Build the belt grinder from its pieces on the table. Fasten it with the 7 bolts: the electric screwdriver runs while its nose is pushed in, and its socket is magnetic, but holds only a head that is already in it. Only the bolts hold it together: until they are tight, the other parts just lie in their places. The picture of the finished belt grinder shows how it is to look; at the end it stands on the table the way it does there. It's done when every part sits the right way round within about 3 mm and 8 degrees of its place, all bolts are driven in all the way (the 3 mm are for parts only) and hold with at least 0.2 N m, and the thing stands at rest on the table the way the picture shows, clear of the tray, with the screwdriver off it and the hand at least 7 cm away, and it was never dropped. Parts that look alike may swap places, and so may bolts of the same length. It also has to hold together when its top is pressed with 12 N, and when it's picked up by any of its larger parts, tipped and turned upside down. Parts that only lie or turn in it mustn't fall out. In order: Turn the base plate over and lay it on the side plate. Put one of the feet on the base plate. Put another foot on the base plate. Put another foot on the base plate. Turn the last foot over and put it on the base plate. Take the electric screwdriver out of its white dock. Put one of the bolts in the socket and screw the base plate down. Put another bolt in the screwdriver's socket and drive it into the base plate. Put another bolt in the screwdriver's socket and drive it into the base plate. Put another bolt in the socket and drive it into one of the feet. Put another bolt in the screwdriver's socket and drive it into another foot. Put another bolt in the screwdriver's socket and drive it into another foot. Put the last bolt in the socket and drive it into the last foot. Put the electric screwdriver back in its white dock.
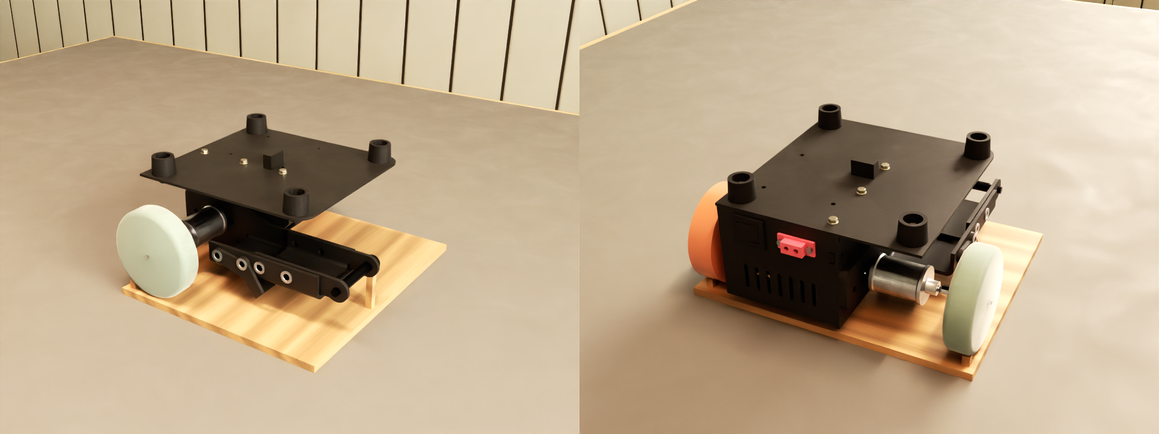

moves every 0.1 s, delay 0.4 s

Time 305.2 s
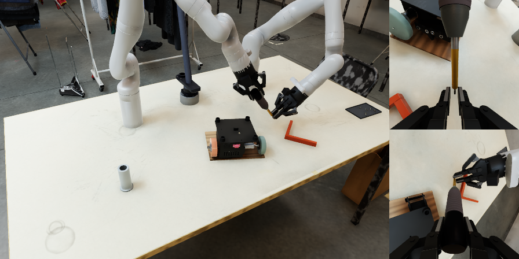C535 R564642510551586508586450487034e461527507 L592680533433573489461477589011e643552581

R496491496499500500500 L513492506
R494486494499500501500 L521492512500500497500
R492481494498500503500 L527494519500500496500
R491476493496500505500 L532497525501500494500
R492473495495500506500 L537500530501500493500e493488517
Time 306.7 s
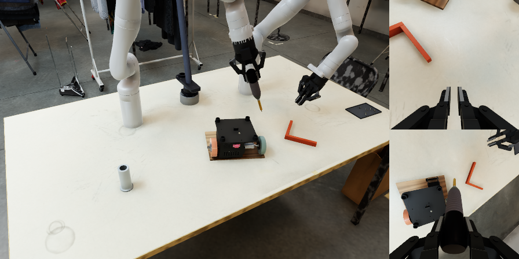C535 R555618504533594493594467495034e454523518 L629678561452587491456485589012e639542600

R492496493494500508500e512503506 L551503506502500491500
R492497493494500507500 L553503507502500491500
R492498493493500507500 L552502506502500491500
R492499493493500507500 L551502506502499491500e508508493
R492502493494500508500 L551501504502499491500
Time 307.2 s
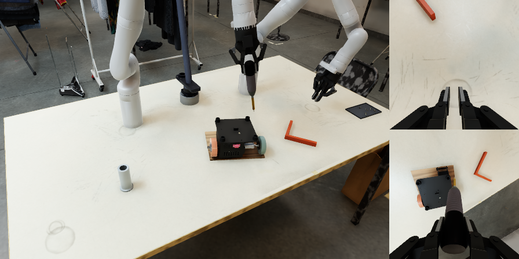C535 R551610500517597481598482498034e460524520 L656679571466594493454490588010e641543604

R493504494495500507500 L550503504502499491500
R495507496496500505500 L550503504502499491500
R496508497497500503500 L551502505502499491500
R498508499 L548503505502499492500
R499507499499500501500 L544505504502499492500
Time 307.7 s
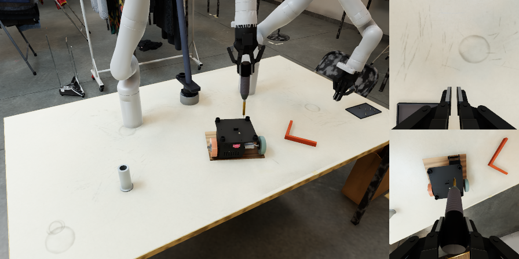C535 R547610497506595471600494499034e465525522 L681680574480598496451494587009e645547602

L536508503501500493500
L528509503501500495500
L517508502501499497500
R500499500 L508506500
L502504499
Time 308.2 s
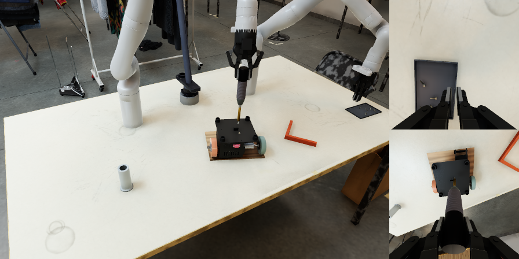C535 R545614496500594466600499499034e468526522 L706682576494600499449498586009e652554600

L500502500500500499500
L500500500
hold
hold
hold
